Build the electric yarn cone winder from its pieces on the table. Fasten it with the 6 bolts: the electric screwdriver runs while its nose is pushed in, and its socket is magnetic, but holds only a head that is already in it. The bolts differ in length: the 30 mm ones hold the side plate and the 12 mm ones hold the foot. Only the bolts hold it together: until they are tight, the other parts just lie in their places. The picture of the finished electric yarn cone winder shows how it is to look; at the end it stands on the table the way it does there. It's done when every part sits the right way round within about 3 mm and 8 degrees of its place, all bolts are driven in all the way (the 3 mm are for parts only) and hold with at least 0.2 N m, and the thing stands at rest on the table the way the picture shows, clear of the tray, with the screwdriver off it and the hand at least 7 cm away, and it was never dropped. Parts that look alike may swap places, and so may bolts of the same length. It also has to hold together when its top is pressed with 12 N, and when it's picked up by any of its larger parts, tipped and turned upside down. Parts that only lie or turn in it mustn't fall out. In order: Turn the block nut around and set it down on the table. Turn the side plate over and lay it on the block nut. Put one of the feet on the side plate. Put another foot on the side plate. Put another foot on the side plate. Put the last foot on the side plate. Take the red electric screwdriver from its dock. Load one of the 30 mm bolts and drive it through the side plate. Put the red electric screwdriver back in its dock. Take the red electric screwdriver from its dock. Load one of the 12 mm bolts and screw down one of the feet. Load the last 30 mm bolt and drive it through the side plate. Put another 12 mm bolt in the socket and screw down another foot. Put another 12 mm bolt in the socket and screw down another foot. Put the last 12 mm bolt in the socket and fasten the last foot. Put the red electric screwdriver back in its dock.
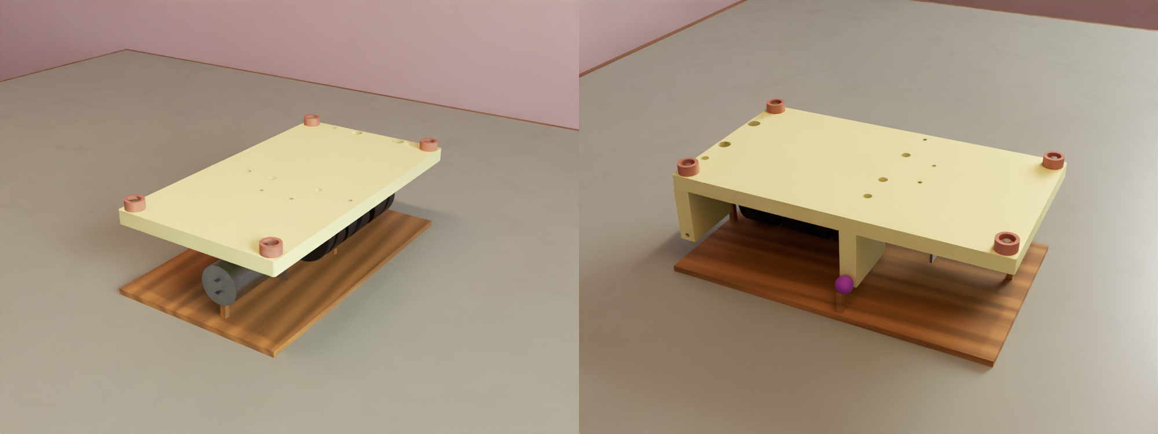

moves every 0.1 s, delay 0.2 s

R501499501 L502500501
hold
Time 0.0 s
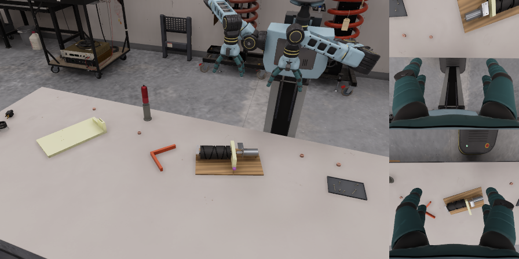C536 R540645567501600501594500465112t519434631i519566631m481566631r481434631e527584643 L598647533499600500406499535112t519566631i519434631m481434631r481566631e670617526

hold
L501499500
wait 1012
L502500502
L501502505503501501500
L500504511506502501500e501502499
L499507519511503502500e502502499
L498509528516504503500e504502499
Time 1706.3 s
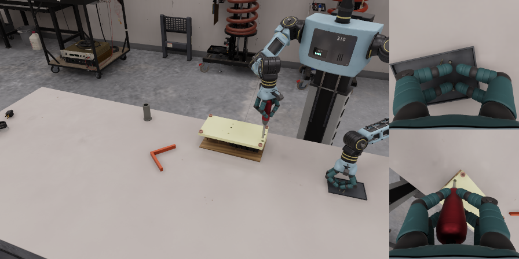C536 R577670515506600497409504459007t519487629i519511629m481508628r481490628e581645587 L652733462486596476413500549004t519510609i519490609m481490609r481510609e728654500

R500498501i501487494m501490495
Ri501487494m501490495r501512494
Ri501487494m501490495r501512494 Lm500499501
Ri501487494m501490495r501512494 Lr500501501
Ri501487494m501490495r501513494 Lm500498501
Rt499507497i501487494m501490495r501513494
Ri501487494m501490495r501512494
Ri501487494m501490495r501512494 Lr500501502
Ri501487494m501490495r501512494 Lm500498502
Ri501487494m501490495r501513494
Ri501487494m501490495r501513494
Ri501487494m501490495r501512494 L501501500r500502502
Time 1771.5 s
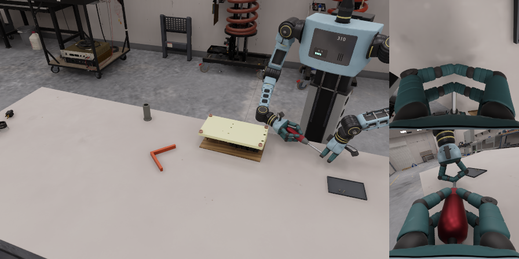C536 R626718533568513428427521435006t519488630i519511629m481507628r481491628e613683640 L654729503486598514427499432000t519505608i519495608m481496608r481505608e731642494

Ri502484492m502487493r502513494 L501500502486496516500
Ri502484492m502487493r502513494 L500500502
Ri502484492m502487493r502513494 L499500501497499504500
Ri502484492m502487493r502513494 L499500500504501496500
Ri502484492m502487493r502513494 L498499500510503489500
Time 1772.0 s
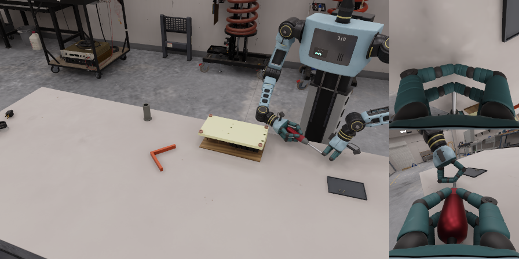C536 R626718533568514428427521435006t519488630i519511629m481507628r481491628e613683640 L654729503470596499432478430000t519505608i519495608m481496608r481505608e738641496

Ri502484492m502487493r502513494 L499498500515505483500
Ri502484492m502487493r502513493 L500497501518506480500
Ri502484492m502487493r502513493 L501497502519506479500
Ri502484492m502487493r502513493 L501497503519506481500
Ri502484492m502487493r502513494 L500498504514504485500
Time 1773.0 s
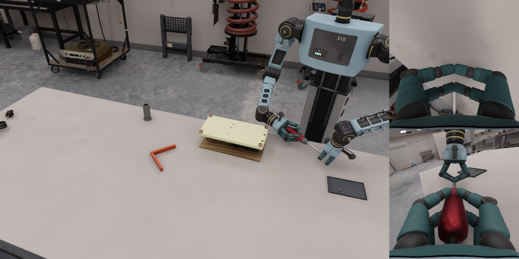C536 R626718533568514428427521435006t519488630i519511629m481507628r481491628e613683640 L655729504502596528425520437000t519505608i519495608m481496608r481505608e723643493

Ri502484492m502487493r502513494 L499498501481494521500
Ri502484492m502487493r502513494 L499496502481494522500
Ri502484492m502487493r502513493 L500496503484495519500
Ri502484492m502487493r502513493 L500497504488497514500
Ri502484492m502487493r502513493 L500498504495499507500
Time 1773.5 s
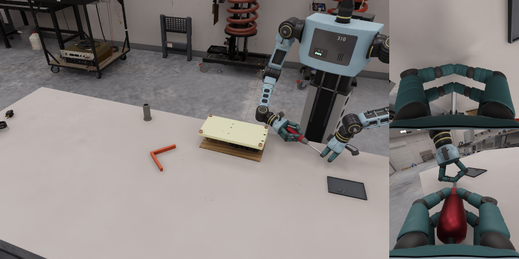C536 R626718533568514428427521435006t519488630i519511629m481507628r481491628e613683640 L654729503476597503430485430000t519505608i519495608m481496608r481505608e735641495

Ri502484492m502487493r502513494 L500499503501501499500
Ri502484492m502487493r502513494 L500500502508502491500
Ri502484492m502487493r502513494 L500500501514504485500
Ri502484492m502487493r502513494 L500500501514504485500
Ri502484492m502487493r502513494
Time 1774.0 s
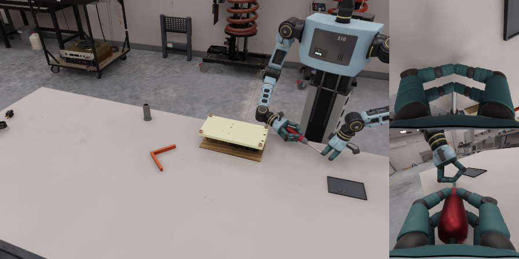C536 R626718533568513428427521435006t519488630i519511629m481507628r481491628e613683640 L654729503477597505429487430000t519505608i519495608m481496608r481505608e735641495

Ri502484492m502487493r502513494 L499498502505502495500
Ri502484492m502487493r502513494
Ri502484492m502487493r502513494
Ri502484492m502487493r502513494
Ri502484492m502487493r502513494
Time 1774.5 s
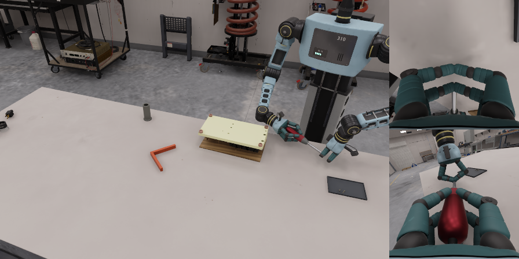C536 R626718533568513428427521435006t519488630i519511629m481507628r481491628e613683640 L654729504486598515427500432000t519505608i519495608m481496608r481505608e731641493

Ri502484492m502487493r502513494
Ri502484492m502487493r502513494
Ri502484492m502487493r502513494
Ri502484492m502487493r502513494
Ri502484492m502487493r502513494
Rt498509496i502484492m502487493r502513494
Ri502484492m502487493r502513494
Ri502484492m502487493r502513494
Ri502484492m502487493r502513494
Ri502484492m502487493r502513494
Ri502484492m502487493r502513494
Ri502484492m502487493r502513494
Ri502484492m502487493r502513494
Ri502484492m502487493r502513494
Ri502484492m502487493r502513494
Ri502484492m502487493r502513494
Ri502484492m502487493r502513494
Ri502484492m502487493r502513494
Ri502484492m502487493r502513494 L500500501
Ri502484492m502487493r502513494 L501500499
Ri502484492m502487493r502513494
Ri502484492m502487493r502513494
Ri502484492m502487493r502513494
Ri502484492m502487493r502513494 L501499500
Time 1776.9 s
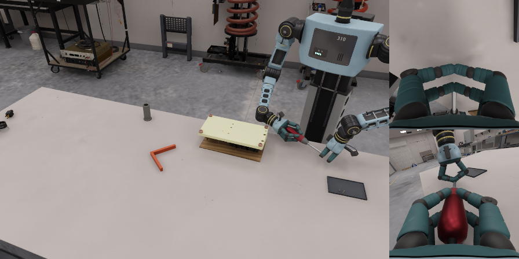C536 R626718533568513428427521435006t519488630i519511629m481508628r481491628e613683640 L654729503486598515427500432000t519505608i519495608m481496608r481505608e731641493

Ri502484492m502487493r502513494
Ri502484492m502487493r502513494
Ri502484492m502487493r502513494
Ri502484492m502487493r502513494
Ri502484492m502487493r502513494
Ri502484492m502487493r502513494
Ri502484492m502487493r502513494
Ri502484492m502487493r502513494
Ri502484492m502487493r502513494
Ri502484492m502487493r502513494
Ri502484492m502487493r502513494
Ri502484492m502487493r502513494
Ri502484492m502487493r502513494
Ri502484492m502487493r502513494
Ri502484492m502487493r502513494
Ri502484492m502487493r502513493
Ri502484492m502487493r502513493
Ri502484492m502487493r502513494
Ri502484492m502487493r502513494
Ri502484492m502487493r502513494
Ri502484492m502487493r502513494
Ri502484492m502487493r502513494
Ri502484492m502487493r502513494
Ri502484492m502487493r502513493
Ri502484492m502487493r502513493
Ri502484492m502487493r502513494
Ri502484492m502487493r502513494
Ri502484492m502487493r502513494
Ri502484492m502487493r502513494
Ri502484492m502487493r502513494
Ri502484492m502487493r502513493
Ri502484492m502487493r502513493
Ri502484492m502487493r502513493
Ri502484492m502487493r502513494
Ri502484492m502487493r502513494
Ri502484492m502487493r502513494
Ri502484492m502487493r502513494
Ri502484492m502487493r502513493
Ri502484492m502487493r502513493
Ri502484492m502487493r502513493
Ri502484492m502487493r502513494
Ri502484492m502487493r502513494
Ri502484492m502487493r502513494
Ri502484492m502487493r502513494
Ri502484492m502487493r502513493
Ri502484492m502487493r502513493
Ri502484492m502487493r502513493
Ri502484492m502487493r502513494
Ri502484492m502487493r502513494
Ri502484492m502487493r502513494
Ri502484492m502487493r502513493
Ri502484492m502487493r502513493
Ri502484492m502487493r502513493
Ri502484492m502487493r502513494
Ri502484492m502487493r502513494
Ri502484492m502487493r502513494
Ri502484492m502487493r502513493
Ri502484492m502487493r502513493
Ri502484492m502487493r502513493
Ri502484492m502487493r502513494
Ri502484492m502487493r502513494
Ri502484492m502487493r502513494
Ri502484492m502487493r502513493
Ri502484492m502487493r502513493
Ri502484492m502487493r502513493
Ri502484492m502487493r502513494
Ri502484492m502487493r502513494
Ri502484492m502487493r502513494
Ri502484492m502487493r502513493
Ri502484492m502487493r502513493
Ri502484492m502487493r502513493
Ri502484492m501487493r502513494
Ri502484492m501487493r502513494
Ri502484492m501487493r502513494
Ri501484492m501487493r502513493
Ri501484492m501487493r501513493
Ri501484492m501487493r501513493
Ri501484492m501487493r501513494
Ri501484492m501487493r501513494
Ri501484492m501487493r501513494
Ri501484492m501487493r501513493
Ri501484492m501487493r501513493
Ri501484492m501487493r501513493
Ri501484492m501487493r501513494
Ri501484492m501487493r501513494
Ri501484492m501487493r501513494
Ri501484492m501487493r501513493
Ri501484492m501487493r501513493
Ri501484492m501487493r501513493
Ri501484492m501487493r501513494
Ri501484492m501487493r501513494
Ri501484492m501487493r501513494
Ri501484492m501487493r501513493
Ri501484492m501487493r501513493
Ri501484492m501487493r501513493
Ri501484492m501487493r501513494
Ri501484492m501487493r501513494
Ri501484492m501487493r501513494
Ri501484492m501487493r501513493
Ri501484492m501487493r501513493
Ri501484492m501487493r501513493
Ri501484492m501487493r501513494
Ri501484492m501487493r501513494
Ri501484492m501487493r501513494
Ri501484492m501487493r501513493
Ri501484492m501487493r501513493 L500500501
Ri501484492m501487493r501513493 L500500502t500495496i500508494m500506494r500494494
Ri501484492m501487493r501513494 L499500502t500499498i500503497m500502497r500498497
Ri501484492m501487493r501513494 Lt500503500i500498500m500496500r500503500
R500499502i501484492m501487493r501513494 Lt500505501i500495501m500494502r500506502
Ri501484492m501487493r501513494 Lm500493502
Ri501484492m501487493r501513494 Lm500496502
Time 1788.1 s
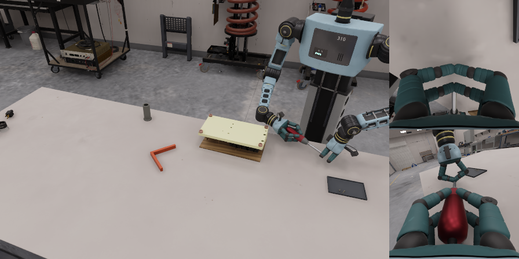C536 R626718533568513428427521435006t519488630i519511629m481508628r481491628e613683640 L654729503486598515427500432000t519507608i519494608m481494607r481506607e730641493

Ri501484492m501487493r501513494 L501497501
R500499501i501484492m501487493r501513494 L502494500
R497496504i501484492m501487493r501513494 L503488496500497499500
R492490509i501484492m501487493r501513494 L505479489501492497500
R484481512502500501500i501484492m501487493r501513494 L505476482502484495500
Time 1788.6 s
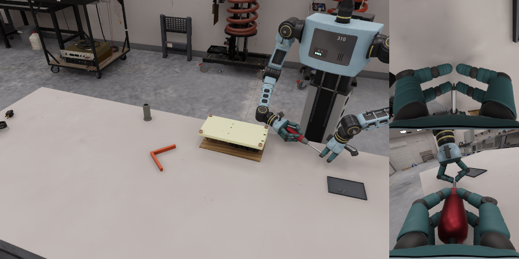C536 R626718533568513428427521435006t519488630i519511629m481508628r481491628e613683640 L654728503486598515427500432004t519510609i519490609m481489609r481510609e731640493

R476468510506500505500i501484492m501487493r501513494 L503481476503475492500
R469458503512500509500i501484492m501487493r501513494 L500489473503468490500
R464453493518500514500i501484492m501487493r501513493 L498495471503464489500
R460453484522501517500i501484492m501487493r501513493 L498498470503463489500
R459455478524501520500t500510496i500485493m500488495r500513494 L498499470503462489500e483500496
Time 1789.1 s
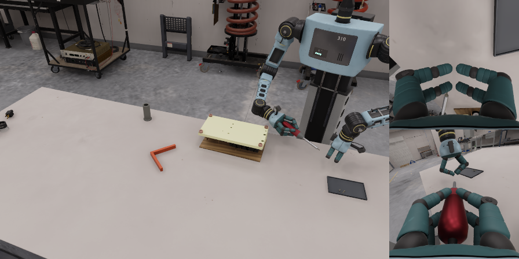C536 R618708536567524430426522437006t519488630i519511629m481508628r481492628e603680646 L656721495491599514449508414005t519510609i519490609m481489610r481511609e731638492

R458455474525502521500 L498500470502462488500
R458454473526503522500 L499500470501462488500
R458453473526503522500 L498500469500462488500
R458454473526503522500m500489494 L499501469499462488500
R459454473526503522500 L499501469498462489500
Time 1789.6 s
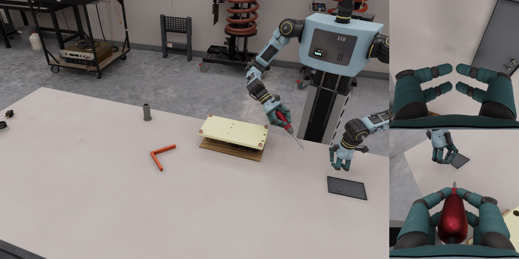C536 R602692527555563445420521444006t520489630i519511629m481507628r481491629e582670629 L655721482499599516501516401005t519510609i519490609m481489610r481511609e724639491

R459454473525503523500 L498500470498462489500
R459454473525503523500 L498500471497462489500
R460455473525503523500 L499502471497462488500
R463459474524503522500t498509496 L499507473496464489500
R467468477522502520500 L499514476496469491500
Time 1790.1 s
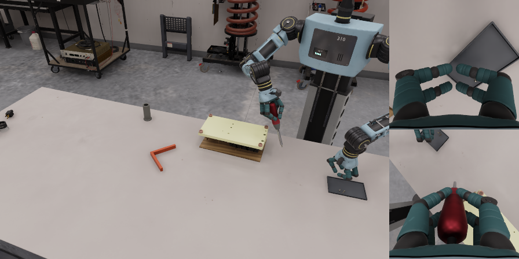C536 R584676516529591471412513454006t520489630i519511629m481506628r481492628e573650600 L655722470507598516553510416005t519510609i519490609m481489610r481511609e715640491

R474480483517502517500 L499518482497477493500
R485493491 L500519491498486496500
R493502497 L501515497
hold
hold
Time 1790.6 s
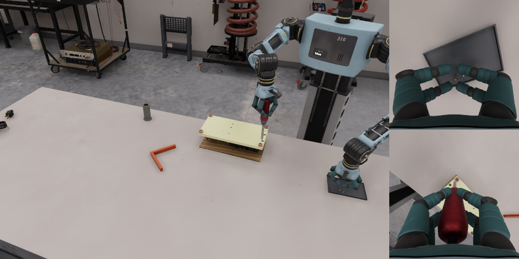C536 R573667508506600495409504459006t520489630i519511629m481506628r481492628e578633584 L654728462512598517580501440005t519510609i519490609m481489610r481511609e706644493

hold
hold
R501499502
hold
hold
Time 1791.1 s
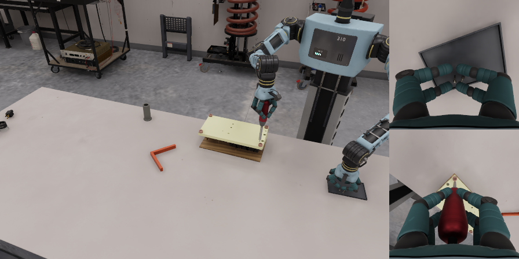C536 R572668507505600495409503458006t520489630i519511629m481506628r481492628e578633584 L655730462512598516580500440005t519510609i519490609m481489610r481511609e706644493

hold
hold
hold
hold
L500499502
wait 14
R501498502501500500500
hold
hold
